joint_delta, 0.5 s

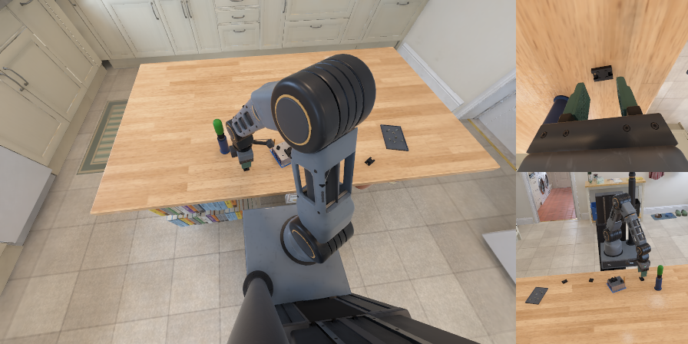R joints -29 18 125 0 37 -72, 378 172 60, 1 0 -100, -98 -18 -1, 45. Torso joints 405. Base. Camera 4 159 654, 47 -5 -88, -11 -99 0

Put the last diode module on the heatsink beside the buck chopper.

R500537504500459500485 B500500500
